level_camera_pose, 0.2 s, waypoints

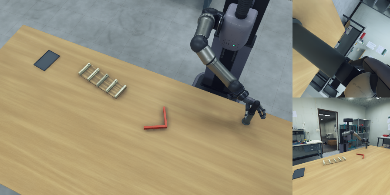R 559 1428 767, 5 37 -93, 99 6 8, 81, tips 12 -8 104, 19 85 106, 3 87 106, -11 84 103. Base. Camera 1552, -1 85 53, 100 1 0
R640857442505537407599506508081t500500500i500500500m500500500r500500500 B500500500

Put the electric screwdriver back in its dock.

Rt500498499i499504498m500502499r501506499
